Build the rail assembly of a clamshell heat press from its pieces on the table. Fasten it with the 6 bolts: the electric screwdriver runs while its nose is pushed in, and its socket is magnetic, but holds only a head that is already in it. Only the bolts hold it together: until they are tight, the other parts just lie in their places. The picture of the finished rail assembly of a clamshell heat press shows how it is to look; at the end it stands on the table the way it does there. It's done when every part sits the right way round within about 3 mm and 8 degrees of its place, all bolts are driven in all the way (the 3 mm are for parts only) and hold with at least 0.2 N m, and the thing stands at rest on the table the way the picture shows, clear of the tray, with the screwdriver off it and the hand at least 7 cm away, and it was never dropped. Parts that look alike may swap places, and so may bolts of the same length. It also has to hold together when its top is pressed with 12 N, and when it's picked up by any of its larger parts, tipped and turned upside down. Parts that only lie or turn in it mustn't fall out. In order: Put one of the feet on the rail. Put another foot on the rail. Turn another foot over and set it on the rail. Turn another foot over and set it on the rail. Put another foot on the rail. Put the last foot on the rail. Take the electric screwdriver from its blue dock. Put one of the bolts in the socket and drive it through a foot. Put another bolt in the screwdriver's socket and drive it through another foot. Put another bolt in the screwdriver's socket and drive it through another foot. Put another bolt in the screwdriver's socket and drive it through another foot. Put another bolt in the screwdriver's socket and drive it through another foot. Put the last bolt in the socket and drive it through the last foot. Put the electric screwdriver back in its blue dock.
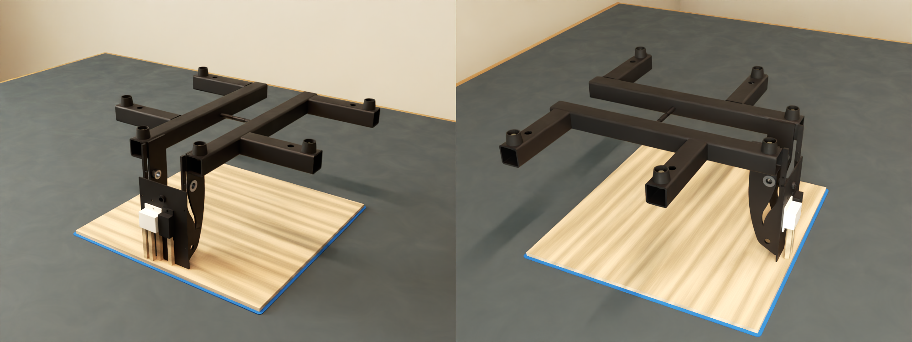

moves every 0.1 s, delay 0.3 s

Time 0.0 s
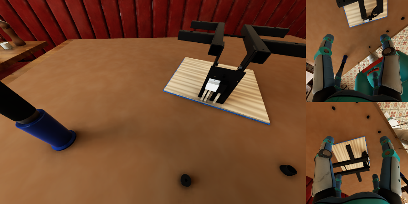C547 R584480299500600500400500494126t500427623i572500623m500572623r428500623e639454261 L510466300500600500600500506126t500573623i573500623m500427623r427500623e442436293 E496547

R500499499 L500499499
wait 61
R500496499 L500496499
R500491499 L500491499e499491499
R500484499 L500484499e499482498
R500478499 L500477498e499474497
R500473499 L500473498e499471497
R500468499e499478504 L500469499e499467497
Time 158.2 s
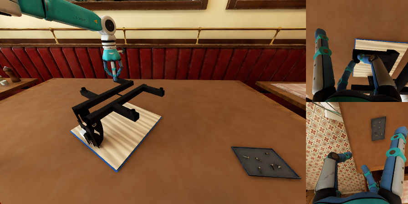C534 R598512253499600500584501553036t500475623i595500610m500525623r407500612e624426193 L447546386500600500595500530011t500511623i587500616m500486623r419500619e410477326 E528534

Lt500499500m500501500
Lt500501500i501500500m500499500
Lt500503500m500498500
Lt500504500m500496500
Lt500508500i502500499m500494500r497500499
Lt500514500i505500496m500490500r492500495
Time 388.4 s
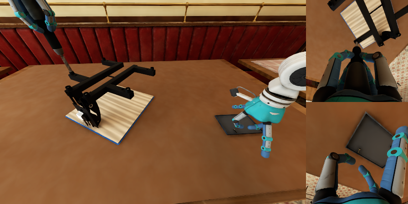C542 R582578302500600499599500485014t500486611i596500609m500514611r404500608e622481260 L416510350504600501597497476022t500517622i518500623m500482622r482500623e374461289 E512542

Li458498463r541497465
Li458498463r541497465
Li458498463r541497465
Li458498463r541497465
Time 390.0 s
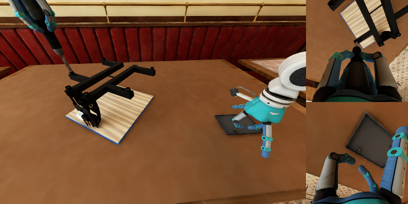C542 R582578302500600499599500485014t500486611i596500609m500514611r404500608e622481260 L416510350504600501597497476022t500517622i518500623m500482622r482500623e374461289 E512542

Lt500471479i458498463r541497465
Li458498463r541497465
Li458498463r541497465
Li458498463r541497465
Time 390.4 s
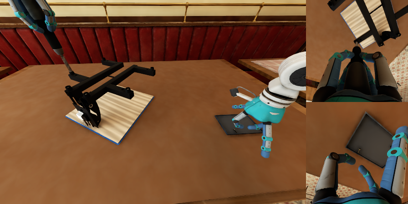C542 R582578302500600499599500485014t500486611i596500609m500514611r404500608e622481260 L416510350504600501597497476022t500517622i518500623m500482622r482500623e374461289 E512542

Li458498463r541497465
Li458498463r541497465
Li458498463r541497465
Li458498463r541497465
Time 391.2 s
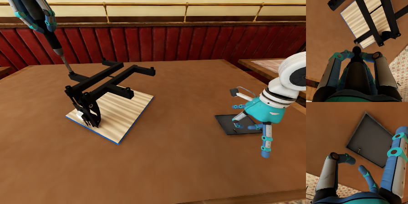C542 R582578302500600499599500485014t500486611i596500609m500514611r404500608e622481260 L416510350504600501597497476022t500517622i518500623m500482622r482500623e374461289 E512542

Li458498464r541497465
Li458498464r541497465
Li458498464r541497465
Li458498464r541497465
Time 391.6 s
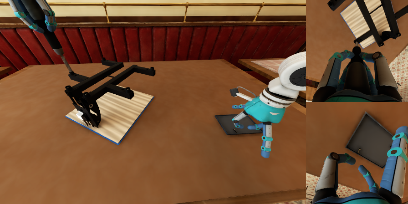C542 R582578302500600499599500485014t500486611i596500609m500514611r404500608e622481260 L416510350504600501597497476022t500517622i518500623m500482622r482500623e374461289 E512542

Li458498464r541497465
Li458498464r541497465
Li458498464r541497465
Li458498463r541497465
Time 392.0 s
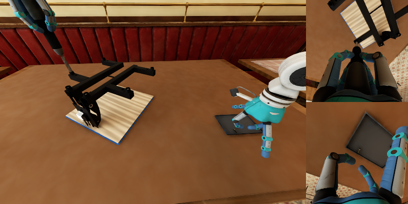C542 R582578302500600499599500485014t500486611i596500609m500514611r404500608e622481260 L416510350504600501597497476022t500517622i518500623m500482622r482500623e374461289 E512542

Li458498463r541497465
Li458498463r541497465
Li458498463m500540466r541497465
Li458498463r541497465
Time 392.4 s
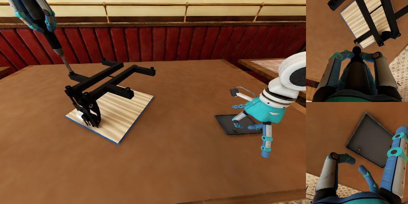C542 R582578302500600499599500485014t500486611i596500609m500514611r404500608e622481260 L416510350504600501597497476022t500517622i518500623m500482622r482500623e374461289 E512542

Li458498463r541497465
Rt500502500m500497500 Li458498463r541497465
R499503502500495500500t500502499m500497499r500500501 L499499498i458498463r541497465
R499509504500489500500t500505497i498500502m500493496r502500502 L499492498i458498463r541497465
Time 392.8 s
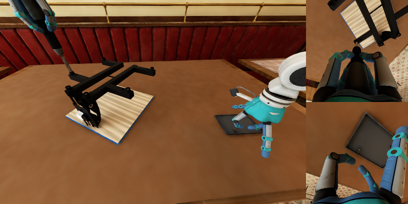C542 R582578302500600499599500485014t500486611i596500609m500514611r404500608e622481260 L416510350504600501597497476022t500517622i518500623m500482622r482500623e374461289 E512542

R499515506500485500500t500508495i495500504m500489493r505500504 L500484498i458497464r541497465
R499519507501483500500i494500505m500490493r505500504 L503476498i458497463r541497465
R500518503501487500500t500497502i500500499m500503503r498500499 L510472493499499496500i458497463r541497465
R500513500t500495504i504500496 L518476488498499492500i458497464r541497465
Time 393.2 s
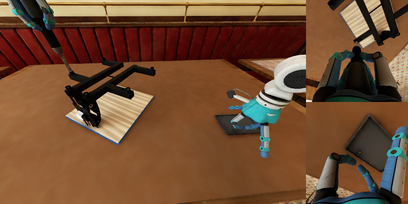C542 R582582304500600499600500499003t500491609i595500610m500508608r405500610e620484261 L415508349504600500597497476022t500517622i518500623m500482622r482500623e374460288 E512542

R500508499i505500496 L526483482497500488500i458497464r541497465
R500505500 L531491478497500485500i458497464r541497465
L533498476496500483500i458497464r541497465
R500500499t500501501m500499501 L532503476496500482500i458497464r541497465
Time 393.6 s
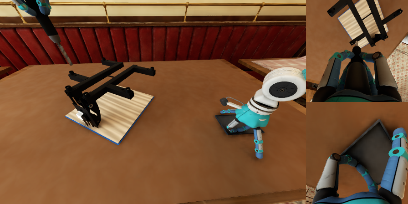C542 R582589305500600499599500511007t500489611i595500609m500510610r404500609e617489262 L423499345514599498596485477022t500517622i518500623m500482622r482500623e374458288 E512542

Rt500504501m500496501 L530506478496500482500i458497464r541497465
L529506479496499482500i458497464r541497465
Rt500504501m500496501 L529506479496499482500i458497464r541497465
Rt500504501m500496501 L529506480496500482500i458497464r541497465
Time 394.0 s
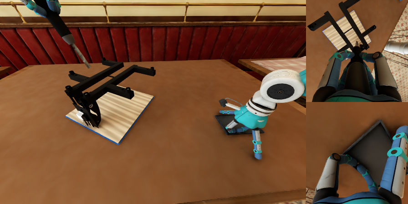C542 R582589305500600500599500511004t500491610i597500608m500509610r404500609e617489262 L438500335539592493589460479022t500517622i518500623m500482622r482500623e370461284 E512542

Rt500501499m500497498r501500501 L529506480496500482500i458497464r541497465e495511494
Rt500502497i498500502m500496496r503500503 L530507480495500482500i458497464r541497465
Ri497500503r504500503 L532507479496500483500i458497464r541497465
Rt500503498i496500503m500495497 L534508478496500483500i458497464r541497465
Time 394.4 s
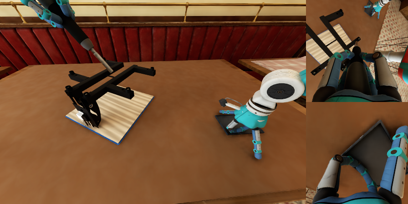C542 R582589305500600500599500511000t500495611i596500608m500506611r404500609e617489262 L451504326562577488575437482022t500517622i518500623m500482622r482500623e368466281 E512542

Rt500503499i497500503m500495498r502500502 L537508477496500483500i458497464r541497465
Rr504500503 L539509476496500483500i458497464r541497465
R501500499i497500502 L540509477497500487500i458497464r541497465e509524507
Ri498500502r502500502 L539509479498500492500i458497464r541497465
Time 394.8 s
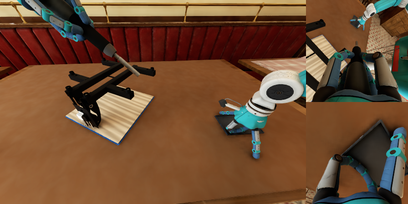C542 R582589305500600500599500511000t500494610i592500612m500506610r408500612e617489262 L467508317580558483557419487022t500517622i518500623m500482622r482500623e368476280 E512542

Rr502500501 L534508483i458497463r541497465
Ri497500502 L527507487i458497463r541497465
Ri499500500r501500500 L519505491i458497463r541497465
Rr502500501 L512503494i458497464m500540465r541497465
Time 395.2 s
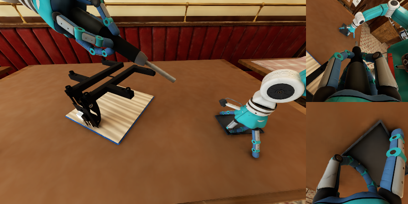C542 R582589305500600500599500511000t500494610i591500613m500505610r410500614e617489262 L483512308587546481545411490022t500517622i518500623m500482622r482500623e373485285 E512542

Ri497500502 L506500496i458497464r541497465
Rr502500502 Li458497463r541497465
Li458497463r541497465
Li458497464r541497465
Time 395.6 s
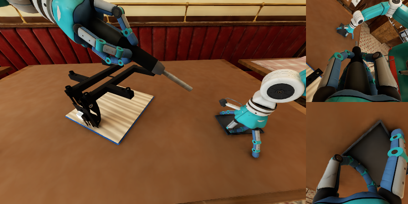C542 R582589305500600500599500511000t500494610i590500613m500505610r411500614e617489262 L489514305587546482545411490022t500517622i518500623m500482622r482500623e376486288 E512542

Li458497464r541497465
Li458497463r541497465
Rr501500501 Li458497463r541497465
Li458497463r541497465
Li458497464r541497465
Rr498500499 Li458497464r541497465
Li458497464r541497465
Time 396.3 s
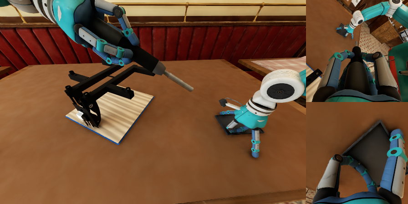C542 R582589305500600500599500511000t500494610i590500613m500505610r410500614e617489262 L489514305587546481545411490022t500517622i518500623m500482622r482500623e376486288 E512542

Li458497464r541497465
R501498498 Li458497464r541497465
R500492498 Li458497464r541497465
R498483498500498501500t500504498 Li458497464r541497465
R493470498501494504500i497500502m500494496r499500499 Li458497464r541497465
R487461497502487508500t500505497i496500502m500493495 Li458497464r541497465
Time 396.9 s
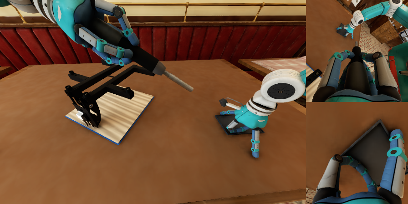C542 R582588305500600500599500511000t500494610i590500614m500505611r410500614e618488262 L490514305587546481545411490022t500517622i518500623m500482622r482500623e376486288 E512542

R479457495505479513500t500505496i496500503m500492494r501500500 Li458497464r541497465
R474456493508472516500t500506496i496500503m500491493 Li458497463r541497465
R471456492511467518500t500506495i496500503m500490492 L500498499i458497463r541497465
R469457491514466520500t500507495m500489492r499500499 Li458497464r541497465
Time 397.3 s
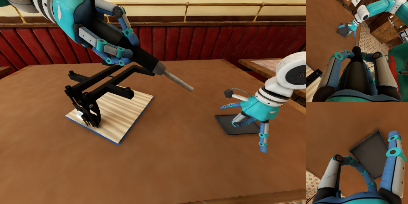C542 R576573304488599502595511530000t500495611i585500616m500505611r412500615e624480259 L489514305587546481545411490022t500517622i518500623m500482622r482500623e376486288 E512542

R468458491518466520500t500507494m500488490r499500499e515491481 Li458497464r541496465
R468459492521467519500t500508494i498500501r499500499 Li458497464r541496465
R468462492522470517500i498500501m500487490 Li458497464r541496465
R470469491520475515500i498500501r498500499 Li458497464r541496465
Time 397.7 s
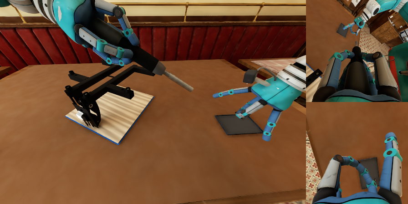C542 R562555301458590509563522574000t500495611i582500619m500505611r416500618e631474251 L490515305587546481545411490022t500517622i518500623m500482622r482500623e376486288 E512542

R472477492517481512500i497500501 Li458497464r541496465
R476485493513488508500 Li458497464r541496465
R482491494507494504500i497500501 Li458497464r541496465
R489495495503497502500i497500501 Li458497464r541496465
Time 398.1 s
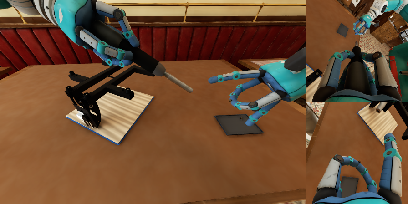C542 R548542298435575514527506596000t500495611i580500620m500505611r417500619e634477245 L490515305587546481545411490022t500517622i518500623m500482622r482500623e376487288 E512542

Lt500471480i458497464r541496465
R499499498 Li458497464r541496465
Li458497464r541496465
Li458497464r541496465
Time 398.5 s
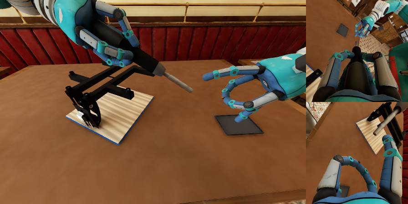C542 R543540296431571514521500598000t500495611i576500621m500505611r415500618e634478246 L490515305587546481545411490022t500517622i518500623m500482622r482500623e376487288 E512542

Rm500487489 Li458497464r541496465
Li458497464r541496465
Li458497464r541496465
Li458497464r541496465
Li458497464r541496465
Li458497464r541496465
Li458497464r541496465
Li458497464r541496465
Li458497464r541496465
Li458497464r541496465
Li458497464r541496465
Li458497464r541496465
Li458497464r541496465
Li458497464r541496465
Li458497464r541496465
Li458497464r541496465
Li458497464r541496465
Li458497464r541496465
Li458497464r541496465
Li458497464r541496466
Li458497464r541496466
Li458497464r541496465
Li458497464r541496465
Li458497464r541496465
Li458497464r541496465
Li458497464m501541464r541496465
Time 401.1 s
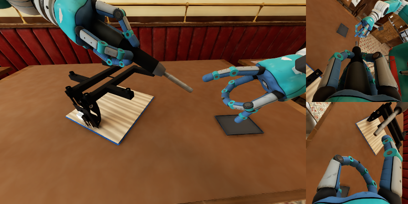C542 R543540296431571514521500598000t500495611i576500621m500505611r415500618e634478246 L489515305587546481545411490022t500517622i518500623m500482622r482500623e376487288 E512542

Li458497464m501541464r541496465
Li458497464m501540465r541496465
Li458497464m501540465r541496465
Li458497464m501540465r541496465
Li458497464m501541464r541496465
Li458497464m501541464r541496465
Li458497464m501540465r541496465
Li458497464m501540465r541496465
Li458497464m501540465r541496465
Li458497464m501541464r541496465
Li458497464m501541464r541496465
Li458497464r541496465
L501498499i458497464m501540465r541496465
L508498498499499499500i458497464m501540465r541496465
L516498498497498500500t500472480i458497464r541496465
L525499498495497500500i458497464m501541464r541496465
L530501498495497500500i458497464m501541464r541496465
L527503497497498500500i458497464m501541464r541496465
L520503496i458497464m501540464r541496465
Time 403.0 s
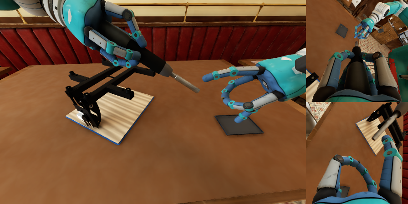C542 R543540296431571514521500598000t500495611i576500621m500505611r415500618e634478246 L496516305587545482545411495022t500517622i518500623m500482622r482500623e381488292 E512542

L513503496i458497464m501540464r541496465
L509501498500499500500i458497464m501540464r541496465
R500497499 Li458497464m501540465r541496466
L501498499500500500500i458497464m501540465r541496465
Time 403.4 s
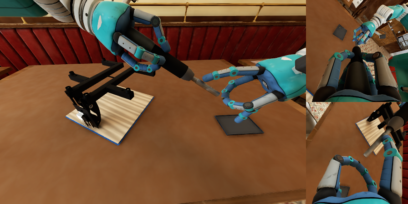C542 R543540296431571514521500598000t500495611i576500621m500505611r415500618e634478246 L506518304587545482546411498022t500517622i518500623m500482622r482500623e389490297 E512542

Li458497464m501540465r541496466
Li458497464r541496465
Li458497464m501540464r541496465
Li458497464m501540464r541496465
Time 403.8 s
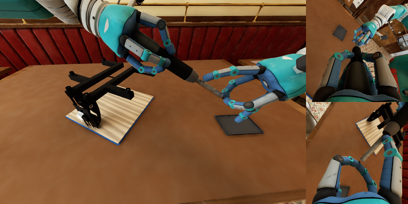C542 R543540296431571514521500598000t500495611i576500621m500505611r415500618e634478246 L507518304587545482546411499022t500517622i518500623m500482622r482500623e390490298 E512542

L499497499i458497464m501540465r541496466
Li458497464m501540465r541496466
Li458497464r541496465
Li458497464m501540464r541496465
Li458497464m501540464r541496465
Li458497464r541496465
Li458497464m501540465r541496466
Li458497464m501540465r541496466
L500498498i458497464r541496465
L501499497i458497464m501540464r541496465
L502499497i458497464m501540464r541496465
Li458497464r541496465
L501498499i458497464m501540465r541496466
L501498499i458497464m501540465r541496466
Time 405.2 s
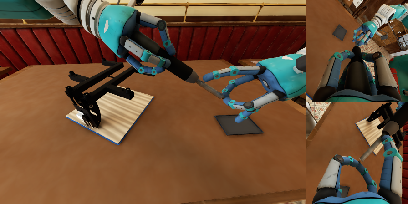C542 R543540296431571514521500598000t500495611i576500621m500505611r415500618e634478246 L507519303587545482546411499022t500517622i518500623m500482622r482500623e390490298 E512542

Li458497464m501540464r541496465
Li458497464m501540464r541496465
L501497499i458497464m501540464r541496465
Li458497464r541496465
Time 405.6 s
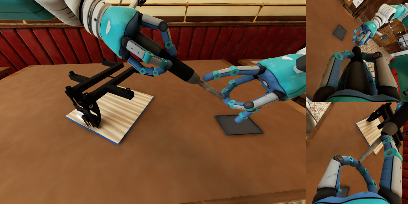C542 R543540296431571514521500598000t500495611i576500621m500505611r415500618e634478246 L508519303587545482546411499022t500517622i518500623m500482622r482500623e390490298 E512542

Li458497464m501540465r541496465
Li458497464m501540465r541496465
Li458497464m501540465r541496465
Li458497464m501540465r541496466
Li458497464m501540465r541496466
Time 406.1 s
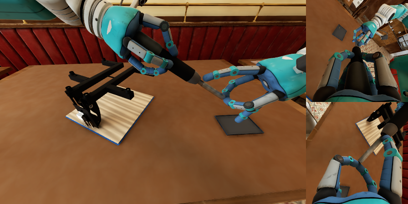C542 R543540296431571514521500598000t500495611i576500621m500505611r415500618e634478246 L508519303587545482546411499022t500517622i518500623m500482622r482500623e391490298 E512542

Li458497464m501540465r541496465
Li458497464m501540465r541496465
Li458497464m501540465r541496466
L500498499i458497464m501540465r541496466
Rm500487488 L501499498i458497465m501540465r541496466
L502500498i458497465m501540465r541496466
Rt500507494 L502500498i458497465m501540465r541496466
L502500498i458497464m501540465r541496465
L502500498i458497464m501540465r541496466
R498497500 L503500498i459497465m501540465r541496466
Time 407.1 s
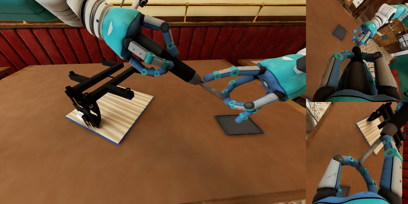C542 R543540296431571514521500598000t500495611i576500621m500505611r415500618e634478246 L509519303587545482546411499022t500517622i518500623m500482622r482500623e391490298 E512542

L502500498i459497465m501540465r541496466
R498498500t500506495m500489491 Li458497464m501540465r541496465
Rt500502498m500496497 Li458497465m501540465r541496466
Rt500499500m500501500 Li459497464m501540465r541496465
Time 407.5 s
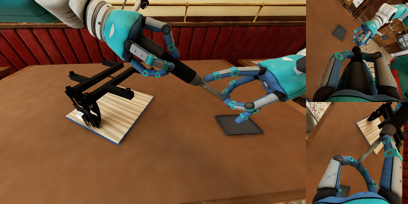C542 R544540296431571514521501598000t500495611i576500621m500505611r415500618e634478246 L509520303587545482546411499022t500517622i518500623m500482622r482500623e392491299 E512542

Rt500498500m500502500 Li459497464m501540465r541496465
Rt500498500m500503500 Li458497464m501540465r541496465
Rt500498500 Li458497464m501540465r541496465
Ri501500499 Li458497464m501540465r541496465
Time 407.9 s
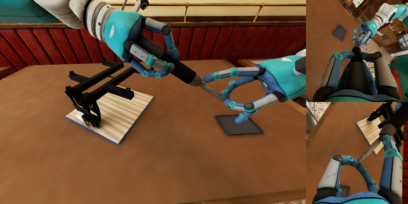C542 R543540296431571514521501598000t500494611i576500621m500506611r415500618e634478246 L509520303587545482546411499022t500517622i518500623m500482622r482500623e392491298 E512542

Rt500498501m500502501 Li459497464m501540465r541496465
Rt500495501i503500499m500504500r499500499 Li459497465m501540465r541496466
Rt500491501i509500496m500506500r495500496 Li458497464m501540465r541496465
Rt500491501i514500492r495500497 Li458497464m501540465r541496465
R498497499t500493501r489500492 Li458497464m501540465r541496466
Rt500495501i510500493r491500493 Li458497464m501540465r541496466
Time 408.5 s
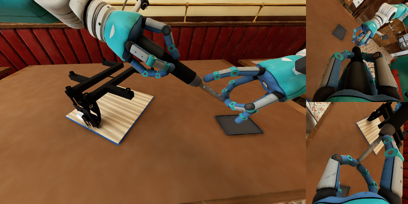C542 R543540296431571514521500598005t500491610i578500620m500510611r416500618e634478246 L509520303587545482546411499022t500517622i518500623m500482622r482500623e392491299 E512542

Rt500500501i507500495r495500496 L501498499i458497464m501540465r541496466
Rt500503500i506500496r496500496 Li458497464m501540465r541496466
Ri504500497r497500497 Li458497464m501540465r541496466
Ri502500498 Li458497464m501540465r541496466
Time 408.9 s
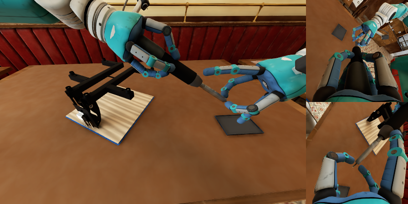C542 R543540296431571514521500598018t500482611i591500613m500514611r407500612e634478246 L509520303587545482546411499022t500517622i518500623m500482622r482500623e392491299 E512542

Rt500501500 Li458497464m501540465r541496466
Li458497464m501540465r541496466
Ri503500497 Li458497464m501540465r541496466
Ri503500497 Li458497464m501540465r541496466
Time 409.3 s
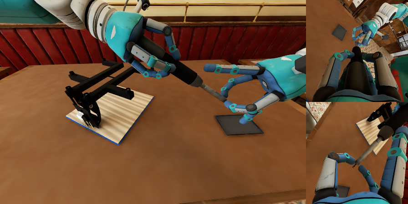C542 R543540296431571514521500598015t500486611i595500609m500514611r404500609e634478246 L510520303587545482546411499022t500517622i518500623m500482622r482500623e392491299 E512542

Li458497464m501540465r541496466
Ri503500497 Li458496464m501540465r541496466
Li458496464m501540465r541496466
Li458496464m501540465r541496466
Li458496464m501540465r541496466
Li458496464m501540465r541496466
Li458496464m501540465r541496466
Li458496464m501540465r541496466
Li458496464m501540465r541496466
Li458496464m501540465r541496466
Li458496464m501540465r541496466
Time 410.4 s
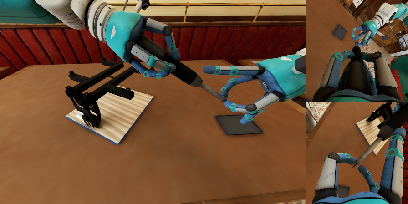C542 R543540296431571514521500598015t500486611i593500611m500514611r404500608e634478246 L510520303587545482546411499022t500517622i518500623m500482622r482500623e392491299 E512542

Li458496464m501540465r541496466
Lt500472481i458496464m501540465r541496466
Li458496464m501540465r541496466
Li458496464m501540465r541496466
Li458496464m501540464r541496466
Li458496464m501540464r541496466
Li458496464m501540465r541496466
Li458496464m501540465r541496466
Li458496464m501540465r541496466
Li458496464m501540464r541496466
Li458496464m501540464r541496466
Li458496464m501540465r541496466
Li458496464m501540465r541496466
Li458496464m501540465r541496466
Li458496464m501540464r541496466
Li458496464m501540464r541496466
Li458496464m501540465r541496466
Li458496464m501540465r541496466
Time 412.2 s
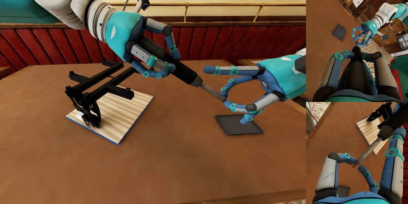C542 R543540296431571514521500598015t500486611i593500611m500514611r404500608e634478246 L510520303587545482546411499022t500517622i518500623m500482622r482500623e392491299 E512542

Li458496464m501540465r541496466
Li458496464m501540464r541496466
Li458496464m501540464r541496466
Li458496464m501540465r541496466
Li458496464m501540465r540496466
Li458496464m501540465r540496466
Li458496464m501540464r540496466
Li458496464m501540464r541496466
Li458496464m501540465r540496466
Li458496464m501540465r540496466
Li458496464m501540465r540496466
Li458496464m501540464r540496466
Li458496464m501540464r540496466
Li458496464m501540464r540496466
Li458496464m501540465r540496466
Li458496464m501540465r540496466
Li458496464m501540464r540496466
Li458496464m501540464r540496466
Li458496464m501540464r540496466
Li458496464m501540465r540496466
R501497499 L498497499i458496464m501540465r540496466
R505493498 L494494500i458496464m501540464r540496466
R510488497 L488490502i458496464m501540464r540496466
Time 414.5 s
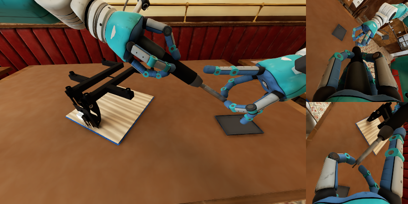C542 R543540296431571514521500598015t500486611i593500611m500514611r404500608e634478246 L510520303587545482546411499022t500517622i518500623m500482622r482500623e392491299 E512542

R516485497501499498500 L480483507501500504500i458496464m501540464r540496466
R522486499501499496500 L475478514502500509500i458496464m501540465r540496466
R529495505501498493500 L478473526503500515500i458496464m501540465r540496466
R535506512501496489500 L485472536504500520500i458496464m501540465r540496466
